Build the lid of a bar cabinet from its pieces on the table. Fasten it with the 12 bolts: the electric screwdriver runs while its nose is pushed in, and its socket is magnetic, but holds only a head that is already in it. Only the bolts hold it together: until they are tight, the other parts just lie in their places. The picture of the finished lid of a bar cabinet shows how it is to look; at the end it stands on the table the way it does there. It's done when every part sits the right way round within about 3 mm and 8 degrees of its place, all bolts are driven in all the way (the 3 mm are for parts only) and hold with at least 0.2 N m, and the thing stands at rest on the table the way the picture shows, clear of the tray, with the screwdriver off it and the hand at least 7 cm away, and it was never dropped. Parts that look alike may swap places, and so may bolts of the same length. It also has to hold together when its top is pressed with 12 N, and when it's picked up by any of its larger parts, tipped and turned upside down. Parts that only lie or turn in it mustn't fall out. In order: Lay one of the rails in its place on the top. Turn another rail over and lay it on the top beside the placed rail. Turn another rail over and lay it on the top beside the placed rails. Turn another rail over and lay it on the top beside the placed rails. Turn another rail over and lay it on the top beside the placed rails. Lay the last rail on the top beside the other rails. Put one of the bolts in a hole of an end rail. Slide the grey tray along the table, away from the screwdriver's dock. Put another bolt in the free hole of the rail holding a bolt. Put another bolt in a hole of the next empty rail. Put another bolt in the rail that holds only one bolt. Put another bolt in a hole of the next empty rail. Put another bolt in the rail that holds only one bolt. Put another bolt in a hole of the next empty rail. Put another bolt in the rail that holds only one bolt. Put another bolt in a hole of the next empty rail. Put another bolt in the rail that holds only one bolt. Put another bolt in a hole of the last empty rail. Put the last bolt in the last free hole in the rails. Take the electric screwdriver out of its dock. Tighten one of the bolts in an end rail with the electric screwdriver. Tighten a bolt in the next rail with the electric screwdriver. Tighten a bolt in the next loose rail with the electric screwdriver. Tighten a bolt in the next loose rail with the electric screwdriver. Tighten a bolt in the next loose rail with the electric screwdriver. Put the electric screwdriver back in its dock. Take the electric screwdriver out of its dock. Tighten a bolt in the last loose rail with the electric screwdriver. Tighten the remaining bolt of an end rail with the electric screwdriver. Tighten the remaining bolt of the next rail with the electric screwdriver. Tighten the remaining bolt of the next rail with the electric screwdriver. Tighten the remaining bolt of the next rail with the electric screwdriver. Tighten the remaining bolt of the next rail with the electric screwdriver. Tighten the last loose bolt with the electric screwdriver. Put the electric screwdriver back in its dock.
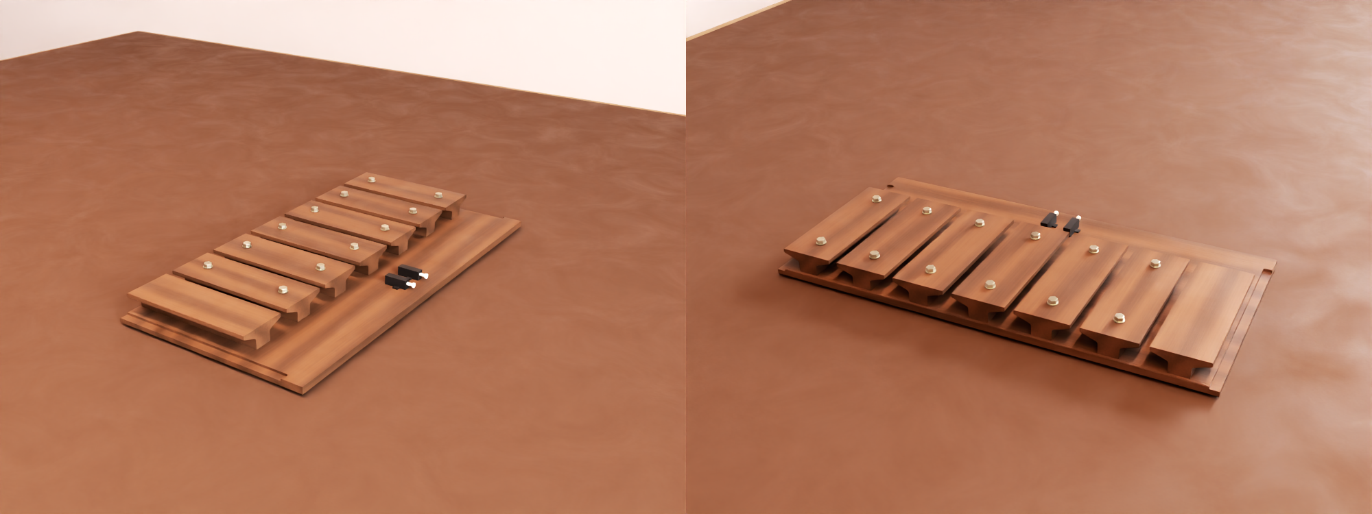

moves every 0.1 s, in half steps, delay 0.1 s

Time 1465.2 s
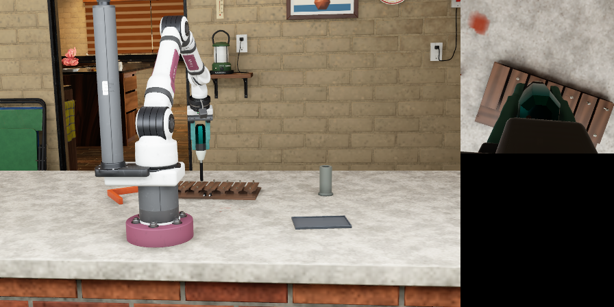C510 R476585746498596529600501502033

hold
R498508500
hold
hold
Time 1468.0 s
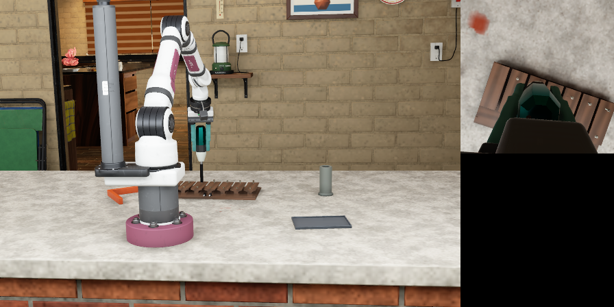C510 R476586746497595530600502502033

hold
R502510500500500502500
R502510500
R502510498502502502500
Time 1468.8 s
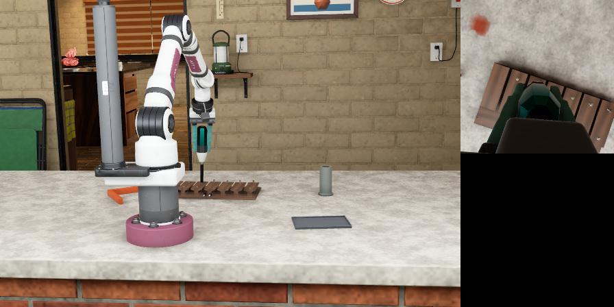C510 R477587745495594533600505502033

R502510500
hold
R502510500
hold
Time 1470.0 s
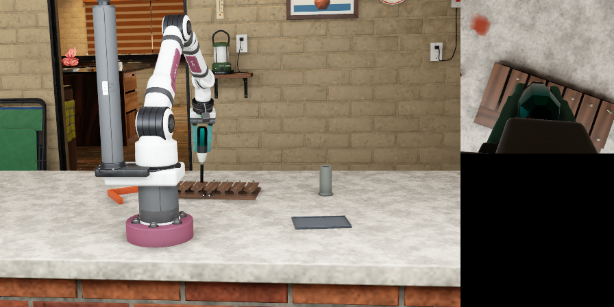C510 R477587745495594533600505502033

hold
hold
hold
hold
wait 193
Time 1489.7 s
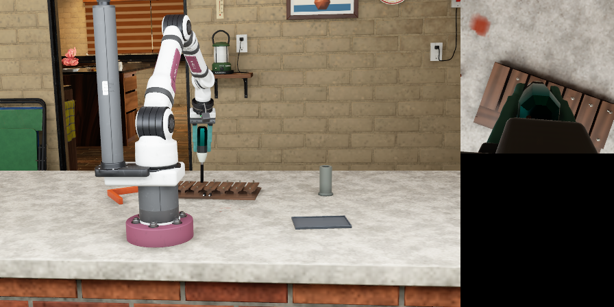C510 R477587745495594533600505502033

hold
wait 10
R500508500
R500500500
R502496500
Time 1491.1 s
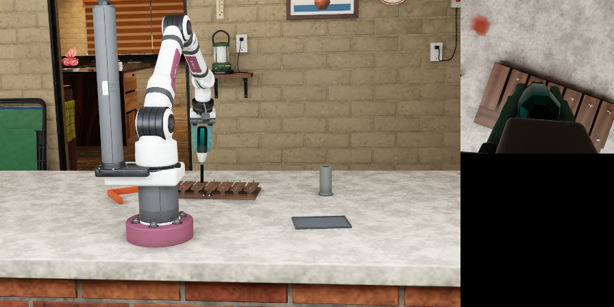C510 R477587745495594533600505502033

R504496497498500502500
R509498496499500506500
R514500497500498510500
R518500497498500513500
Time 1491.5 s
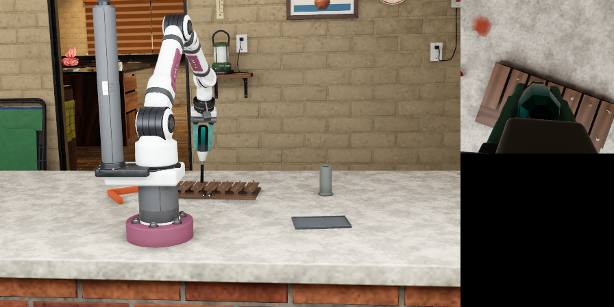C510 R478586745491594533600509502033

R522500496499500515500
R524502495501500516500
R526502497502500518500
R524504499501500516500
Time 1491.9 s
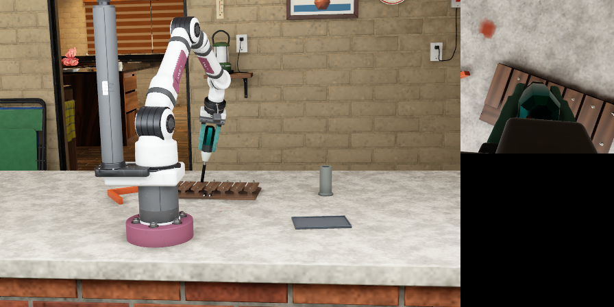C510 R482587745478591534597523503033

R522504500501500516500
R518504498501500516500
R516504497501500514500
R510500498500500508500
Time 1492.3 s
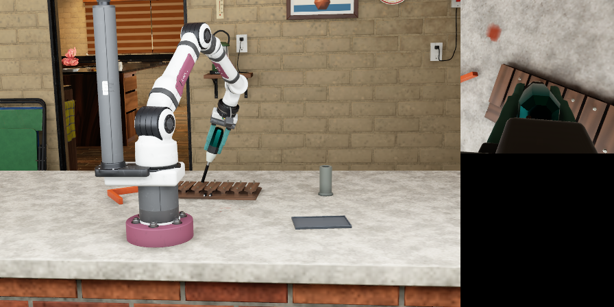C510 R486588744465587535593536504033

R506496501499502504500
R502484502
R500476502499506496500
R498472502496512489500
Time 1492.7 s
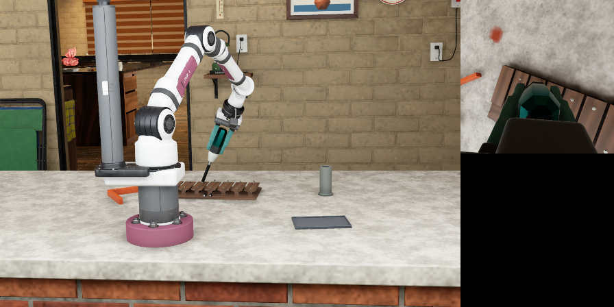C510 R487586744463586535592538503033

R496476503493516483500
R496482503492518479500
R496488503492520479500
R496492503494520481500
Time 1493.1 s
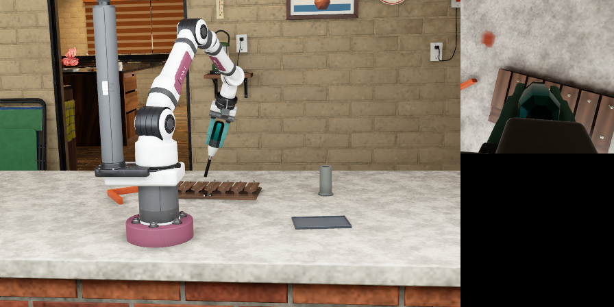C510 R487582745479592534596525489033

R498492502494520481500
R499492504492518481500
R497494505493518483500
R497498505495516485500
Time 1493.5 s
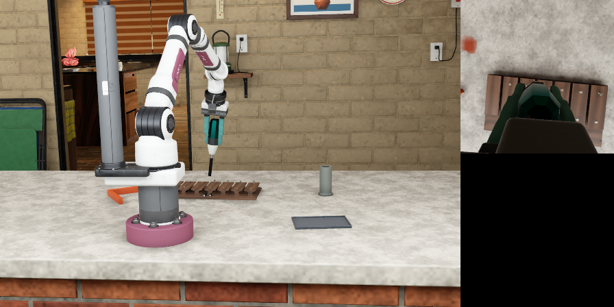C510 R486580745497595530596511475033

R498498502495514487500
R500502502496510491500
R500500500500500500500
hold
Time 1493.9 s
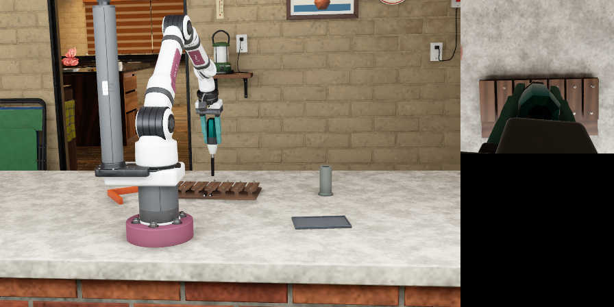C510 R486581746507596527594502467033

hold
hold
hold
R500496500
hold
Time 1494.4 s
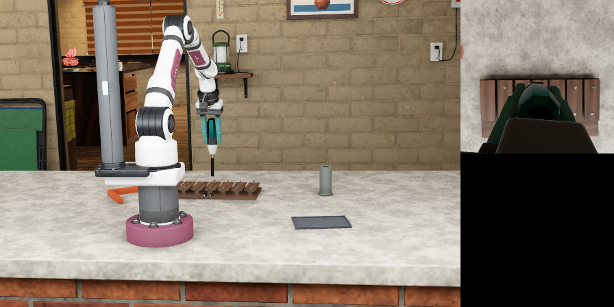C510 R486581746505596528595504468033

hold
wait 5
R500496498500502498500
R500496498499504496500
R500500498
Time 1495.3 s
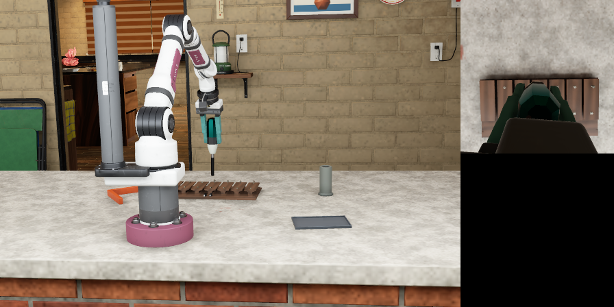C510 R486580745507596527594503467033

R500502500500502498500
hold
hold
hold
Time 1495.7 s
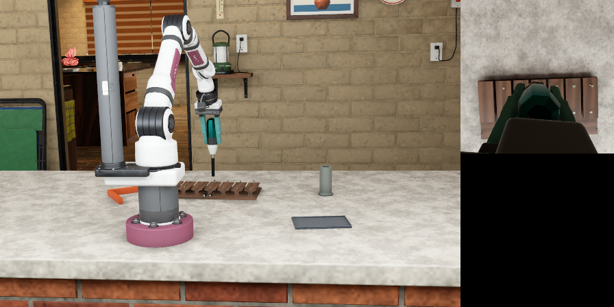C510 R486580745508596527594502466033

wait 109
R500500498500498500500
R501502494500492500500
R500502492500488500500
R502502491500488500500
R503504493500488498500
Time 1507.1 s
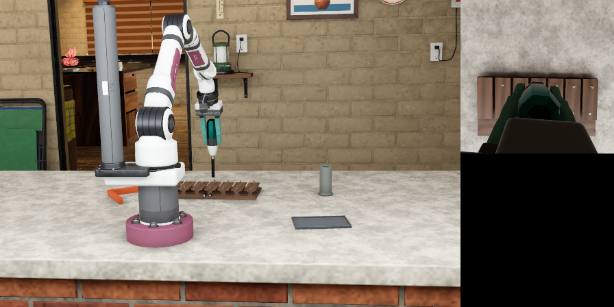C510 R486581744506596528596502473033

R503504495500488498500
R502502498500490500500
R502504498
R500504500500498500500
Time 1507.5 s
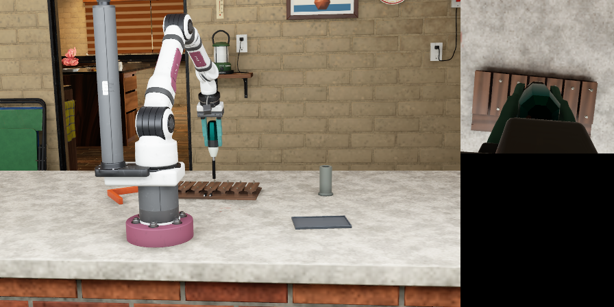C510 R487583744505596528598501479033

R500504500
hold
hold
R500500500
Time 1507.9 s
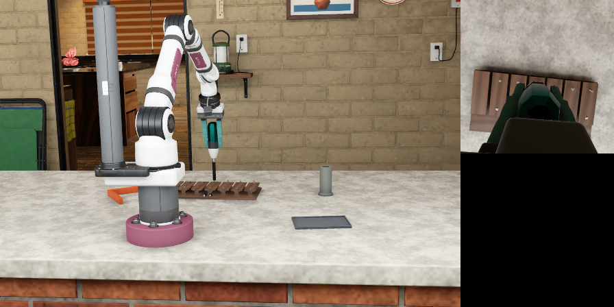C510 R487583744505596528598501480033

hold
R500502500
hold
hold
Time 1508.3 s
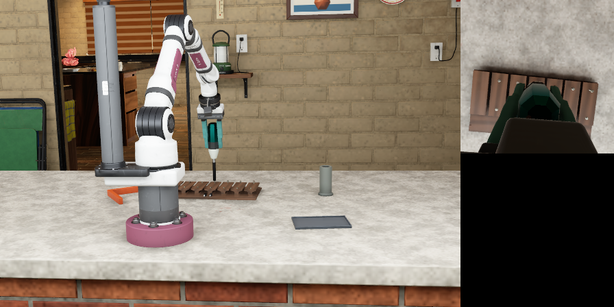C510 R487584744505596528598501479033

hold
hold
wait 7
R500498500
R502498500
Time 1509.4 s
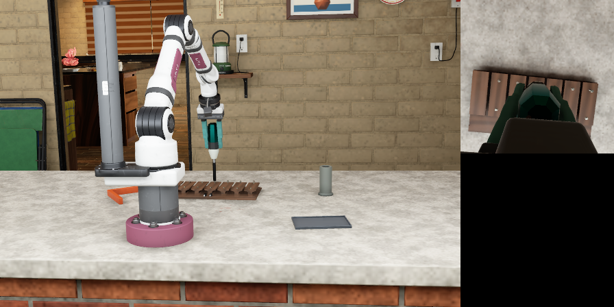C510 R487584744505596528598501480033

R504500499
hold
R502502500
R500504500
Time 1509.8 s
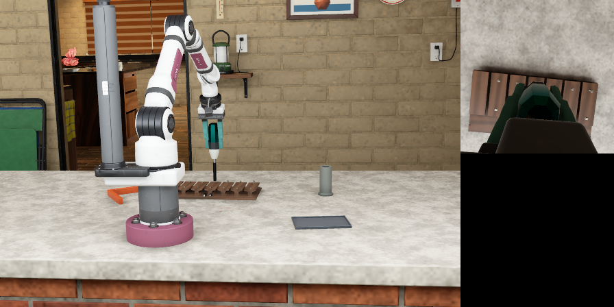C510 R488584744504596528598502480033

R500506500
R500508500
R500508500
R500508500
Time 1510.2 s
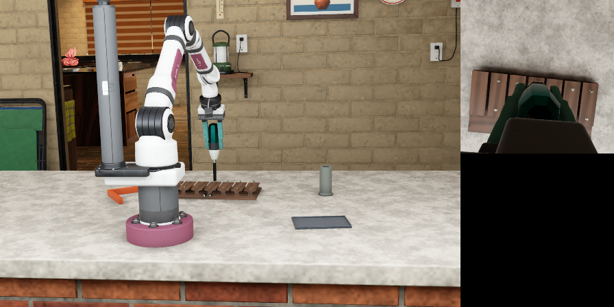C510 R487585744504596528598502480033

hold
hold
R500508500500500500500
hold
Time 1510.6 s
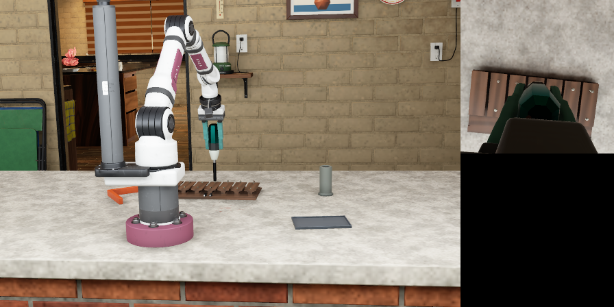C510 R487585744504596528598501480033

R500508500
hold
hold
hold
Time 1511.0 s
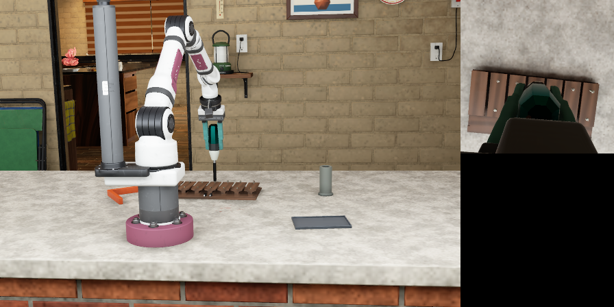C510 R488585744504596528598502480033

hold
R500508500
hold
hold
